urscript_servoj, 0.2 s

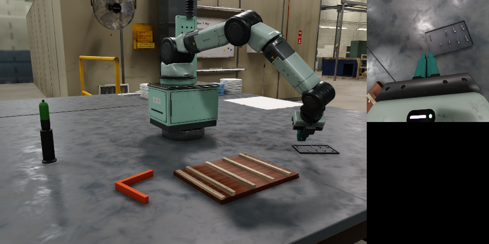R joints -7 73 19 67 15 67 45, 458 239 75, -52 40 -76, 61 79 0, 6. Camera 1164 -663 371, -85 48 -22, 50 87 0
servoj([-0.1273, 1.2750, 0.3348, 1.1703, 0.2671, 1.1668, 0.7929])
rq_move(239)

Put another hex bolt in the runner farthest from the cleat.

servoj([-0.1272, 1.1676, 0.2704, 1.3116, 0.2890, 1.0168, 0.8322])
rq_move(255)
